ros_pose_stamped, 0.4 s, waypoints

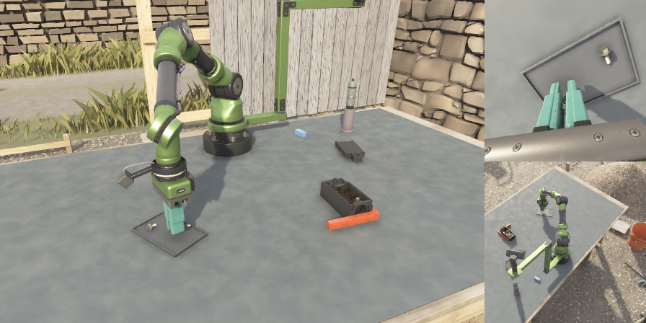R 440 -279 34, 0 0 -100, -98 -19 0, 10. Camera 1104 -386 493, -84 33 -43, 37 93 -1
pose: {position: {x: 0.4397, y: -0.2792, z: 0.0338}, orientation: {x: -0.773, y: 0.635, z: -0.002, w: 0.001}}
gripper: {position: 0.0102}

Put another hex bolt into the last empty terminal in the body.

pose: {position: {x: 0.4439, y: -0.2265, z: 0.0752}, orientation: {x: -0.641, y: 0.764, z: 0.051, w: 0.050}}
gripper: {position: 0.0000}
